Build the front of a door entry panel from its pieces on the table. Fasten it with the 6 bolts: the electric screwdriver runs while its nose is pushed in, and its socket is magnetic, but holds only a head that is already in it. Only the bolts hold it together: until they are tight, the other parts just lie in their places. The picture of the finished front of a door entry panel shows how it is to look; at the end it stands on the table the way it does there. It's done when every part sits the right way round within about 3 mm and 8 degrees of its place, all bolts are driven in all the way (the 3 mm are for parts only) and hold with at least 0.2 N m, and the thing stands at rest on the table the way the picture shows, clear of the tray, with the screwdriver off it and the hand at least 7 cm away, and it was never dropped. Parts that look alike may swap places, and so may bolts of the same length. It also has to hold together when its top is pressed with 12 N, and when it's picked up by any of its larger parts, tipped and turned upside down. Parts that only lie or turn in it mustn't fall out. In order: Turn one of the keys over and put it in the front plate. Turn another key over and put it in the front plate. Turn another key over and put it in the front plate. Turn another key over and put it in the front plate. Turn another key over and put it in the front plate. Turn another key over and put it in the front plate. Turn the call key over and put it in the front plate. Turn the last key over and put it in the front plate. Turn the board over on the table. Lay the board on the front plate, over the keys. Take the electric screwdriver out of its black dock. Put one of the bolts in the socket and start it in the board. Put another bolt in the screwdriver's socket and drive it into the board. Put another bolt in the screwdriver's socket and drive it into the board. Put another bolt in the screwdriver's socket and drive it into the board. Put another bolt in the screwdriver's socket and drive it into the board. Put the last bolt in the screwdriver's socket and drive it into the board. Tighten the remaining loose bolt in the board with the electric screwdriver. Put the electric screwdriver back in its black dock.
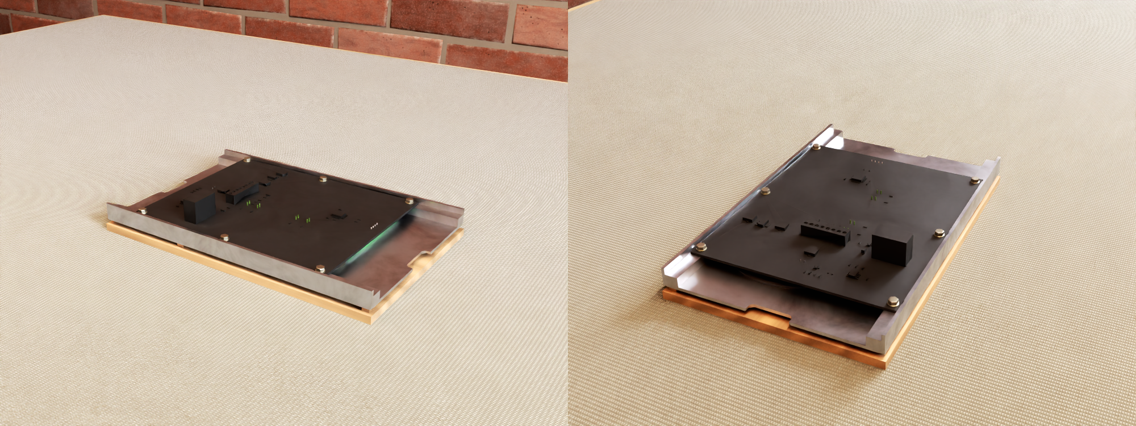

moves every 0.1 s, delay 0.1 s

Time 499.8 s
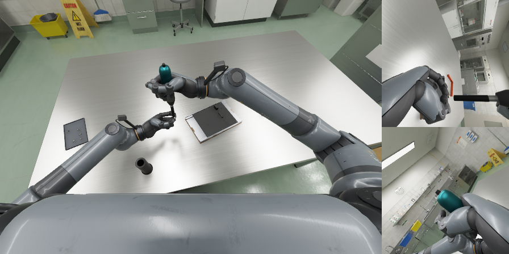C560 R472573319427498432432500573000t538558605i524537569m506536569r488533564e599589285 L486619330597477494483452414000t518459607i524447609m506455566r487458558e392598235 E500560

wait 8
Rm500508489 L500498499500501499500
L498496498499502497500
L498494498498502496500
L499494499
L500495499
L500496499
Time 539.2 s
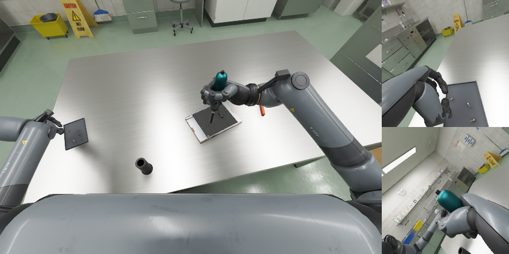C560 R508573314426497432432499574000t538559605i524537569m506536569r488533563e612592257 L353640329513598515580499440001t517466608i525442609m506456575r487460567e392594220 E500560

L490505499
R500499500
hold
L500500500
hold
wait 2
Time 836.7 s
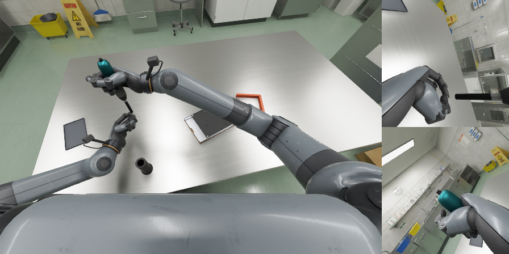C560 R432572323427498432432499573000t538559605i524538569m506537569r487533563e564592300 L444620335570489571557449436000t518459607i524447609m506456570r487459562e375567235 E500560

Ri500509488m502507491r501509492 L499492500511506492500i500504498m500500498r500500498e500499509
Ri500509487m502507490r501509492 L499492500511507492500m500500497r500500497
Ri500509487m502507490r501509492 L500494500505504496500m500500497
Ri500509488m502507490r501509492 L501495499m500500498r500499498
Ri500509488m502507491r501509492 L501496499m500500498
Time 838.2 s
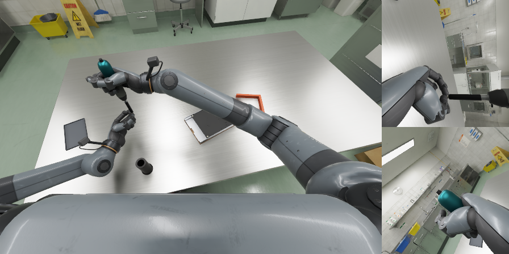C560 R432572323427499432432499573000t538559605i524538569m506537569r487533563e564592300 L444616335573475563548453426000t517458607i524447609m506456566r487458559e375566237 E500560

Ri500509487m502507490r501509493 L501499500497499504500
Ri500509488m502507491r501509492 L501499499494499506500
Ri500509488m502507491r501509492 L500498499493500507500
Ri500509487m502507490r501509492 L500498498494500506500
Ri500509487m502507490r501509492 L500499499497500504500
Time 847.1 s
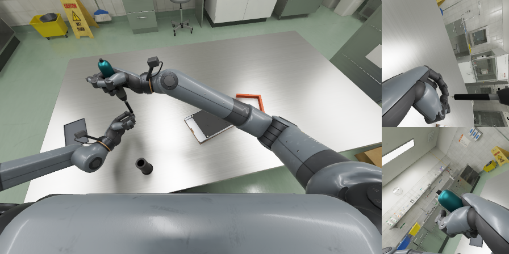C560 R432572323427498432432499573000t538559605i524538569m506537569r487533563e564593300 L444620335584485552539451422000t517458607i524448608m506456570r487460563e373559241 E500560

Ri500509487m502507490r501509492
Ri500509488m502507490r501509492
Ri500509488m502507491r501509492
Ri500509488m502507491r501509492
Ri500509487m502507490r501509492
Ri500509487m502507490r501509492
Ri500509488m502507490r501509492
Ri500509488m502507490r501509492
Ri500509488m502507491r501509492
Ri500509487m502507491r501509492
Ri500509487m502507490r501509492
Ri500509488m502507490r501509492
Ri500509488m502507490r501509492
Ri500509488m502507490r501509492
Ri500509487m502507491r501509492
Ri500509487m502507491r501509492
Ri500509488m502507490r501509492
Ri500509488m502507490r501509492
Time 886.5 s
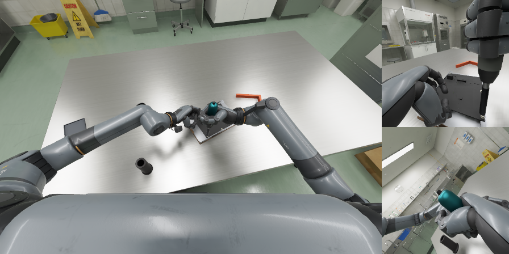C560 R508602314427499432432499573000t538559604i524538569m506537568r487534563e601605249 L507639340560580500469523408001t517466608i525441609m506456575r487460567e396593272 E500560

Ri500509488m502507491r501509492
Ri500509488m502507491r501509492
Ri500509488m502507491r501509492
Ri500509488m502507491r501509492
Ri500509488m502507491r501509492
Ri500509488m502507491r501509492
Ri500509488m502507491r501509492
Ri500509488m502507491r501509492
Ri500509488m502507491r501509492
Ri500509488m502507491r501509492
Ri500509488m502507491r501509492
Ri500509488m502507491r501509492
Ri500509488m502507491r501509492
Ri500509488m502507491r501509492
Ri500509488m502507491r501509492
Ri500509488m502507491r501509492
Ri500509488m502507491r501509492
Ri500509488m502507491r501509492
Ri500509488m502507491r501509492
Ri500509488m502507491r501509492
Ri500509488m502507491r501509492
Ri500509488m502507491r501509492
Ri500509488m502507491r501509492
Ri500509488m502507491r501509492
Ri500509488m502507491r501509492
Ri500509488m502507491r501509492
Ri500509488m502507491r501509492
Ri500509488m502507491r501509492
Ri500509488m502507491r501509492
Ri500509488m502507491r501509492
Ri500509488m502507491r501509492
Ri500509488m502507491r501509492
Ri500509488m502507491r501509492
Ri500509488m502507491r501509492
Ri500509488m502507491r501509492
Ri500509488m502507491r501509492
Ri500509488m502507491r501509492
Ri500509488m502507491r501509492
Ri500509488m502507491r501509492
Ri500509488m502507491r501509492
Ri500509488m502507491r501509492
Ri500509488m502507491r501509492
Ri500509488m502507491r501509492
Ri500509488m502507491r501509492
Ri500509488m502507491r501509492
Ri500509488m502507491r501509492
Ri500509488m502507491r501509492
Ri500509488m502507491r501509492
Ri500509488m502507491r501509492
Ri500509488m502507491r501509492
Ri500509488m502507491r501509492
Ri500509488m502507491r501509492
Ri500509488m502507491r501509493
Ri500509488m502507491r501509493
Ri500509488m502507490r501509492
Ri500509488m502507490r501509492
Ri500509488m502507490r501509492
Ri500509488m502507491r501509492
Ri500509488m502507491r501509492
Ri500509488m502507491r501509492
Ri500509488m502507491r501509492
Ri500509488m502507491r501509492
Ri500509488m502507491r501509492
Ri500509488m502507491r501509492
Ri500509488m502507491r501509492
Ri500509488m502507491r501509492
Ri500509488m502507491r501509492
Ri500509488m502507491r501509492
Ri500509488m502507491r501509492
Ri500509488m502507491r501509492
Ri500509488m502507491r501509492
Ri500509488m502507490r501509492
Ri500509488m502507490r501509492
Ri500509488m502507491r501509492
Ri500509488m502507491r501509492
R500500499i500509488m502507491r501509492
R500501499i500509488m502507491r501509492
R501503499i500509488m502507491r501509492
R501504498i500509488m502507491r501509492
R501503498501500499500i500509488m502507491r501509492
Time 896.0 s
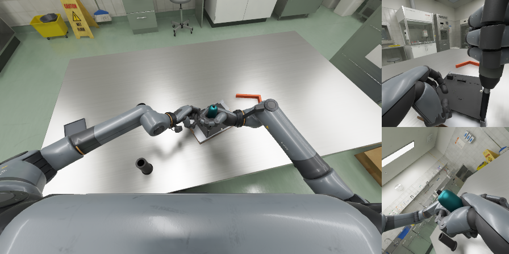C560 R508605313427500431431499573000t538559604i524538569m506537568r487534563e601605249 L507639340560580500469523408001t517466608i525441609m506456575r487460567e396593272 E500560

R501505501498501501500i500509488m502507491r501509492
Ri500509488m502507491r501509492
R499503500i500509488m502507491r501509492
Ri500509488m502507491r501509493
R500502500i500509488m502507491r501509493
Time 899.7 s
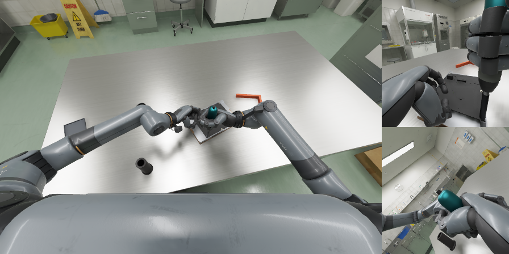C560 R508607313427500432432499573000t538559604i524538569m506537568r487534563e601605249 L507639340560580500469523408001t517466608i525441609m506456575r487460567e397593272 E500560

Ri500509488m502507490r501509492
Ri500509488m502507490r501509492
Ri499509488m502507490r501509492
Ri499509488m502507491r501509492
Ri499509488m502507491r501509492
Ri499509488m502507491r501509492
Ri499509488m502507491r501509492
Ri499509488m502507490r501509492
Ri499509488m502507490r501509492
Ri499509488m502507491r501509492
Ri499509488m502507491r501509492
Ri499509488m502507491r501509492
Ri499509488m502507490r501509492
Ri499508488m502507490r501509492
Ri499508488m502507491r501509492
Ri499508488m502507491r501509492
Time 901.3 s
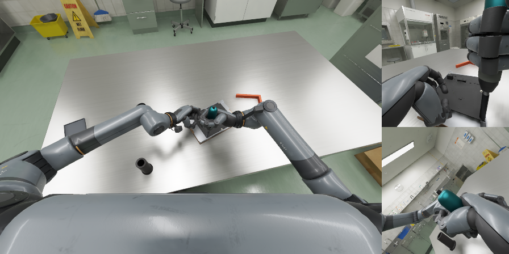C560 R508607313427500432432499573000t538559604i524538569m506537568r487534563e601605249 L507639340560580500469523408001t517466608i525441609m506456575r487460567e397593272 E500560

Ri499509488m502507491r501509492
Ri499509488m502507491r501509492
Ri499508488m502507491r501509492
Ri499508488m502507490r501509492
Ri499508488m502507490r501509492
Ri499508488m502507491r501509492
Ri499508488m502507491r501509492
Ri499508488m502507491r501509492
Ri499508488m502507491r501509492
Ri499508488m502507491r501509492
Ri499508488m502507491r501509492
Ri499508488m502507490r501509492
Ri499508488m502507490r501509492
Ri499508488m502507491r501509492
Ri499508488m502507491r501509492
Ri499508487m502507491r501509492
Ri499508487m502507491r501509492
Ri499508488m502507491r501509492
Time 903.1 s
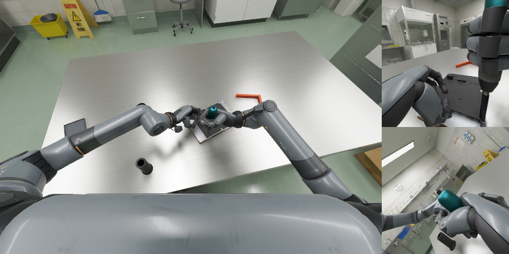C560 R508607313427500432432499573000t538559604i524538569m506537568r487534563e601605249 L507639340560580500469523408001t517466608i525441609m506456575r487460567e397593272 E500560

Ri499509488m502507491r501509492
Ri499509488m502507491r501509492
Ri499509488m502507491r501509492
Ri499509488m502507491r501509492
Ri499509488m502507491r501509492
Ri499509488m502507491r501509492
Ri499509488m502507491r501509492
Ri499509488m502507491r501509492 L498498501500499501500
R500502500i499509488m502507491r501509492 L491489502500497502500
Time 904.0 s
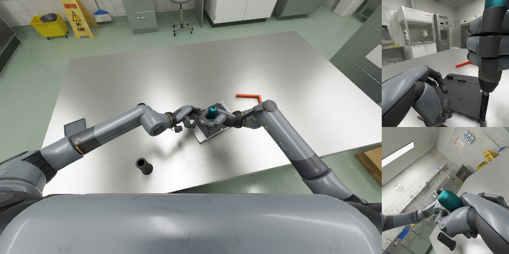C560 R508607313427500432432499573000t538559604i524538569m506537568r487534563e601605249 L507639340560580500470523407001t517466608i525441609m506456575r487460567e396593272 E500560

R500501501i499509488m502507491r501509492 L481480504500494502500
R501499504496500501500i499509488m502507491r501509493 L471474507500490503500
R503498509493500502500i499509488m502507491r501509492 L463473509500487505500
R504498516488501503500i499509488m502507491r501509492 L458473511501486505500
R505498522485501504500i499509488m502507491r501509492 L456474513501487505500
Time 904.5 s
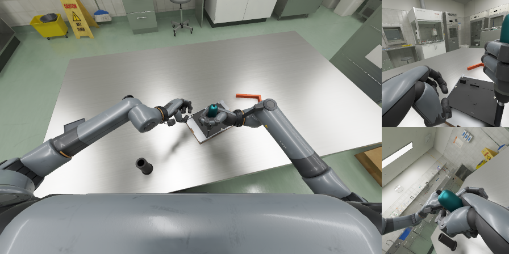C560 R509606316427495432431502573000t538559604i524538569m506537568r487534563e600605251 L493627344554583510484522404001t517466608i525441609m506456575r487460567e389589263 E500560

R506499524484500505500i499509488m502507491r501509492 L455476513501488504500e483482485
R507500524484500504500i499509488m502507491r501509492 L454477513501489503500
R507501521487501503500i499508488m502507490r501509492 L454478514501490503500
R505501516490501503500i499509488m502507490r501509492 L454478516501490503500
R504500511493500502500i499509488m502507491r501509492 L455478517501490502500e487476489
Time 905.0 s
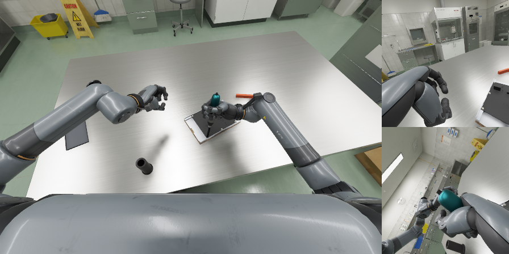C560 R512604327428473436431517571000t538559604i524538569m506537568r487534563e598606258 L468615351545586522503523403001t517466608i525441609m506456575r487460567e380576256 E500560

R502498506i499509488m502507491r501509492 L455478517501491501500
R501492502i499509488m502507491r501509492 L454479517501492501500
R500486498i499509488m502507491r501509492 L453479518501493500500
R498481493504501499500i499509488m502507491r501509492 L454480519501493499500e493478492
R496479489507500498500i499509488m502507491r501509492e511494496 L454481519501493499500
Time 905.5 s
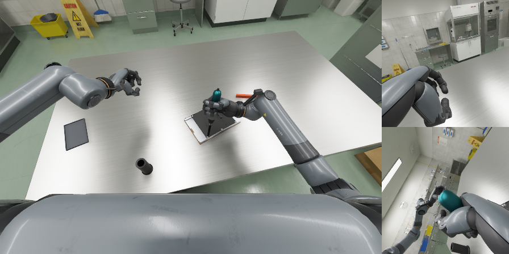C560 R512600328428469438431519570000t538559604i524538569m506537568r487534563e599605258 L442603361540586530518525405001t517466608i525441609m506456575r487460567e374562250 E500560

R494481488505500498500i499509488m502507491r501509492 L453482519501494499500
R491485488i499509488m502507491r501509492 L453482520501495498500
R484491485501499500500i499509488m502507491r501509492 L454483521501495497500
R477495481i499509488m502507491r501509492 L455484521501495497500e500501501
R473496477501498499500i499509488m502507491r501509492 L459486519501496497500
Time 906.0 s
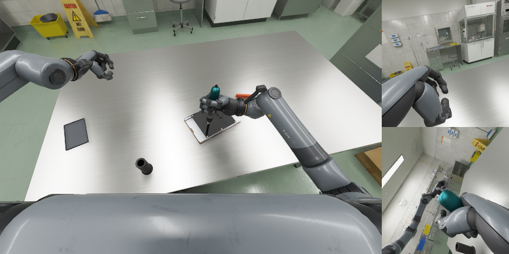C560 R507592321428474435431515570000t538559604i524538569m506537568r487534563e601604255 L417593372540584536529525408001t517466608i525441609m506456575r487460567e373556250 E500560

R471496476502496499500i499509488m502507491r501509492 L466489517501497496500
R470495475503495500500i499509488m502507491r501509492 L473491514500498496500
R470495476504495500500i499509488m502507491r501509492 L479494511500498497500
R470494476504494499500i499509488m502507491r501509492 L484496508500498497500
R471493476504493499500i499509488m502507491r501509492 L489497506500499496500
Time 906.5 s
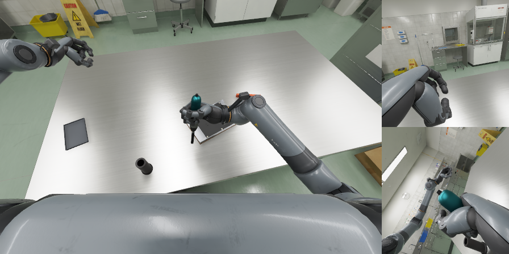C560 R491590308434477429425513565000t538559604i524538569m506537568r487534563e598606257 L401587380544581538535523409001t517466608i525441609m506456575r487460567e374561253 E500560

R471492476505493499500i499509488m502507491r501509492 L495498503
R470491477506493499500i499509488m502507491r501509492e490500517
R470490477506492500500i499509488m502507491r501509492
R470490476506491500500i499509488m502507491r501509492 L500500499
R470490476506491499500i499509488m502507491r501509492
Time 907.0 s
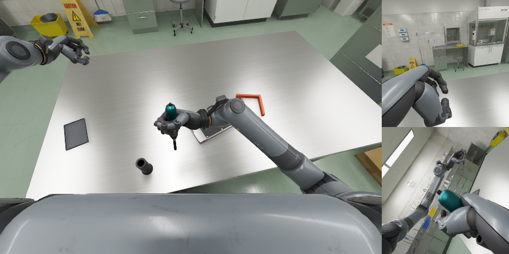C560 R475586295445484418416507554000t538559604i524538569m506537568r487534563e590608266 L399587381546580538536522409001t517466608i525441609m506456575r487460567e375562253 E500560

R471489477507490499500i499509488m502507491r501509492
R472489477507490500500i499509488m502507491r501509492
R473489478507491500500i499509488m502507491r501509492
R475490480507491500500i499509488m502507491r501509492
R479492483506492500500i499509488m502507491r501509492
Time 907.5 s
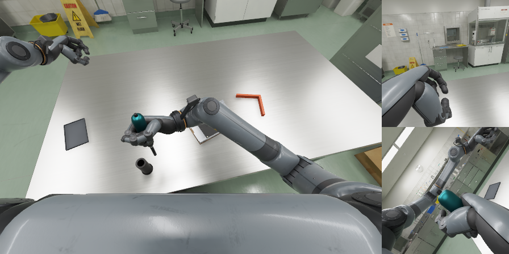C560 R460581282462494408407501538000t538559604i524538569m506537568r487534563e578607279 L399587381546580538536522409001t517466608i525441609m506456575r487460567e375562253 E500560

R483495486505494500500i499509488m502507491r501509492
R486497487504496499500i499509488m502507491r501509492
R489499489i499509488m502507491r501509492
R492502492501499500500i499509488m502507491r501509492
R494505495i499509488m502507491r501509492
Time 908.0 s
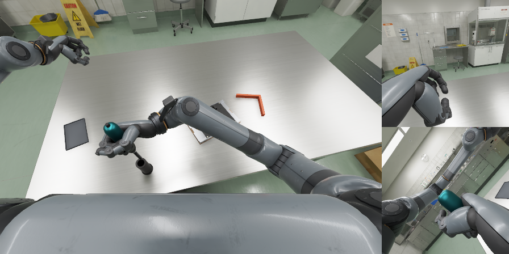C560 R452580275471499404404500529000t538559604i524538569m506537568r487534562e571606283 L399587381546580538536522409001t517466608i525441609m506456575r487460567e375562253 E500560

R497506498i499509488m502507491r501509493
R499504499501501500500i499509488m502507491r501509493
Ri499509488m502507491r501509492
Ri499509488m502507490r501509492
Ri499509488m502507491r501509492
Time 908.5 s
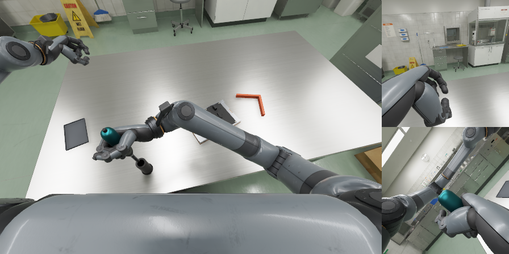C560 R451582274471499404404499529000t538559604i524538569m506537568r487534563e570607282 L399587381546580538536522409001t517466608i525441609m506456575r487460567e375562253 E500560

Ri499509488m502507491r501509492
R500502500i499509488m502507491r501509492
R501507500i499509488m502507491r501509492
R501512499i499509488m502507491r501509492
R501517499i499509488m502507491r501509492
R501521500i499509488m502507491r501509492
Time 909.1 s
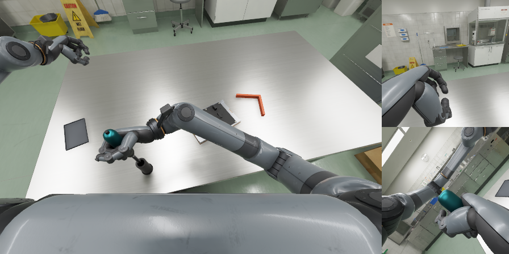C560 R451586273471499404404499529000t538559604i524538569m506537568r487534563e571608280 L399587381546580538536522409001t517466608i525441609m506456575r487460567e375562253 E500560

R500526500i499509488m502507491r501509492
R500528500i499509488m502507491r501509492
R500528500i499509488m502507491r501509492
R499526500i499509488m502507491r501509492
R499522500i499509488m502507491r501509492
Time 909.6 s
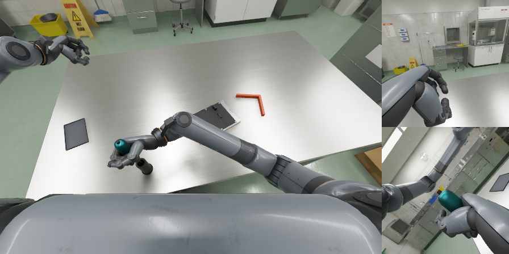C560 R451600274470499404404499530000t538559604i524538569m506537568r487534562e570611276 L399587381546580538536522409001t517466608i525441609m506456575r487460567e375562253 E500560

R500517500i499509488m502507491r501509492e499501499
R500513500i499509488m502507491r501509492
R500509499i499509488m502507491r501509493
R500506499i499509488m502507491r501509493
R501504499i499509488m502507491r501509492
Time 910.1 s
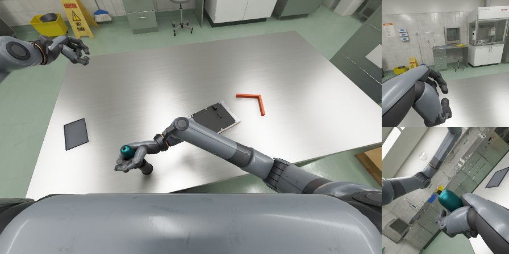C560 R450608273470499404404499530000t538559604i524538569m506537568r487534563e569612274 L399587381546580538536522409001t517466608i525441609m506456575r487460567e375562253 E500560

R501503499i499509488m502507491r501509492
R500502500i499509488m502507491r501509492
Ri499509488m502507491r501509493
R500499499i499509488m502507491r501509493
Ri499509488m502507491r501509493
Ri499509488m502507491r501509492
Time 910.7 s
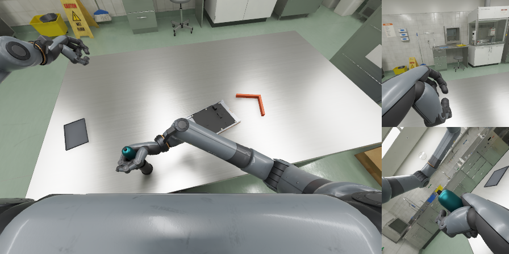C560 R451610273470500405405499530000t538559604i524538569m506537568r487534563e570612274 L399587381546580538536522409001t517466608i525441609m506456575r487460567e375562253 E500560

R500500499i500501498m500501498r500502498
Rt499499502i500499505m500502499
Rt498486512i499502530m500502513r500501505
Rt491462520i501527551m500524543r500510534
Rt487446516i504561549m500551552r498540555
Rt483449506i505560526m500560538r495563548
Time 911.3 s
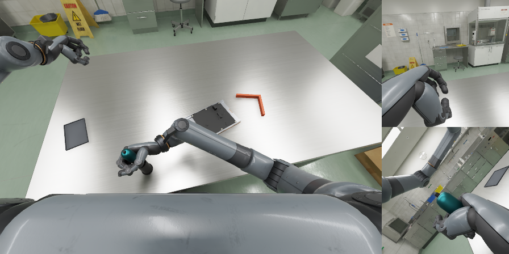C560 R451610273470500404404499530000t534533622i524550614m506547602r488536587e569612274 L399587381546580538536522409001t517466608i525441609m506456575r487460567e375562253 E500560

Rt487467498i503535502m500547512r495562521
Rt491482496i502516496
Rm500511498r499515498
Rr499506499
R500500501
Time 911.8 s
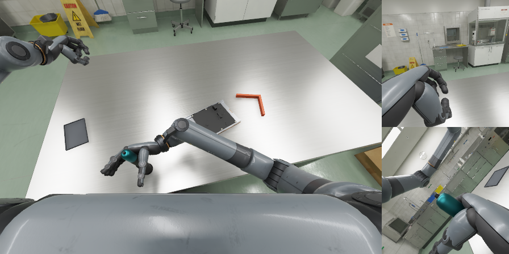C560 R451610273470500404404499530096t517488622i529606624m506606625r482606622e569612274 L399587381546580538536522409001t517466608i525441609m506456575r487460567e375562253 E500560

R502499505
R504499511
R507500521
R509500530
R511500537
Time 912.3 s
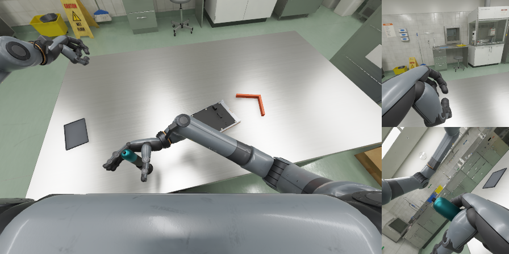C560 R453610282470500404404499530096t517487622i529606623m506607624r482607621e569611277 L399587381546580538536522409001t517466608i525441609m506456575r487460567e375562253 E500560

R513500541
R513500539
R511501532
R506501518
hold
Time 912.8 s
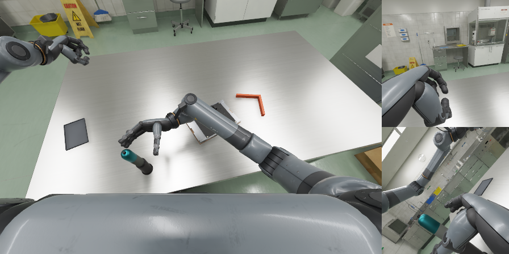C560 R459610300470500404404499530096t517487622i529606623m506607624r482607621e567607283 L399587381546580538536522409001t517466608i525441609m506456575r487460567e375562253 E500560

R500500500
hold
hold
hold
hold
hold
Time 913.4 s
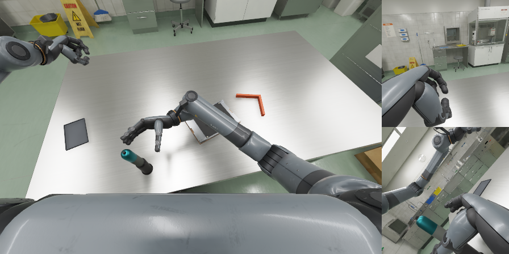C560 R459610300471500404404499529096t517487622i529606623m506607624r482607621e567607283 L399587381546580538536522409001t517466608i525441609m506456575r487460567e375562253 E500560

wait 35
R504499503
R512495511501500500500
R523492519506500501500
R533492522516499503500e519488510
R540493521524498504500
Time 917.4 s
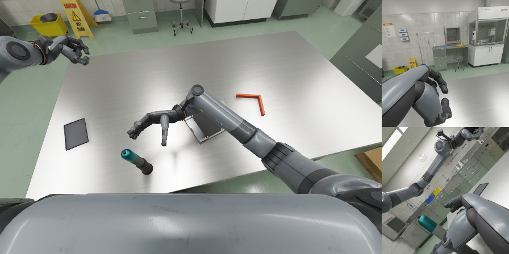C560 R468608307471510405404494529096t517487622i529606623m506607624r482607621e572604286 L399587381546580538536522409001t517466608i525441609m506456575r487460567e375562253 E500560

R545494522528498505500
R546495522529499505500
R546495522529499505500
R547494522529499505500
R547493522529500505500
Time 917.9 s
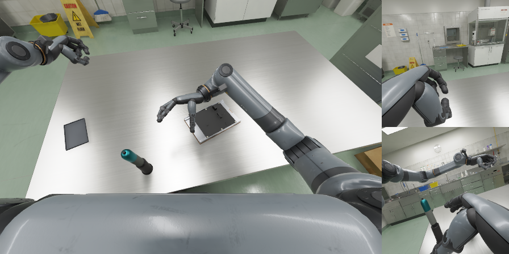C560 R493606320469555423406472518096t517487622i529606623m506607624r482607621e586598286 L399587381546580538536522409001t517466608i525441609m506456575r487460567e375562253 E500560

R547493522529500505500
R547493523529500504500e526487491
R547493524529500504500
R547493524529500504500
R546493524528501504500
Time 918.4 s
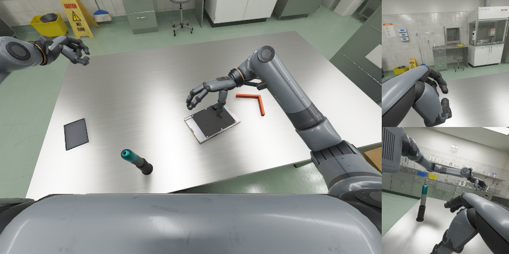C560 R518603334462585463409458499096t517487622i529606623m506607624r482607621e600592280 L399587381546580538536522409001t517466608i525441609m506456575r487460567e375562253 E500560

R545494525528502503500
R542495525527502502500
R535495522524501502500
R527495518521501501500
R520496514517502500500
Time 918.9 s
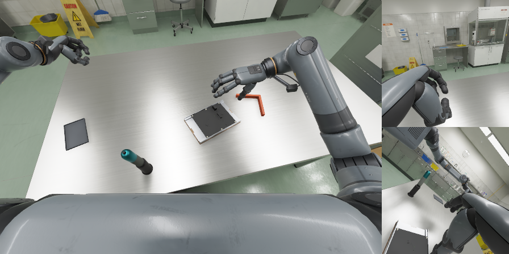C560 R538600348457590507411458481096t517487622i529606623m506607624r482607621e606591272 L399587381546580538536522409001t517466608i525441609m506456575r487460567e375562253 E500560

R513496509513502500500
R507498505509501500500
R503499502507500500500
R501499500
hold
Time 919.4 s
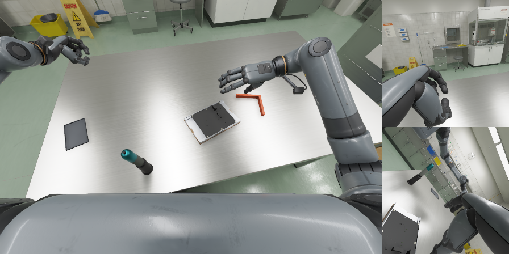C560 R542599352456587523411462476096t517487622i529606623m506607624r482607621e607592269 L399587381546580538536522409001t517466608i525441609m506456575r487460567e375562253 E500560

R500500500
hold
hold
hold
hold
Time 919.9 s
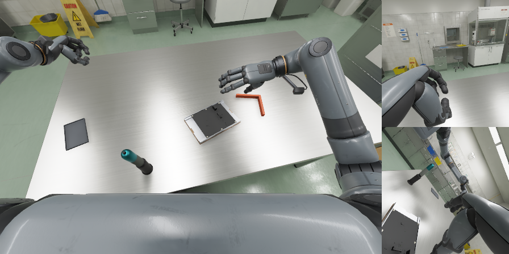C560 R542599352457587522411462476096t517487622i529606623m506607624r482607621e607592269 L399587381546580538536522409001t517466608i525441609m506456575r487460567e375562253 E500560

hold
hold
hold
hold
hold
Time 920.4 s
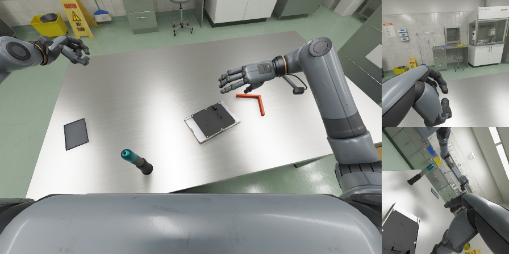C560 R542599352457587522411462476096t517487622i529606623m506607624r482607621e607592269 L399587381546580538536522409001t517466608i525441609m506456575r487460567e375562253 E500560

done
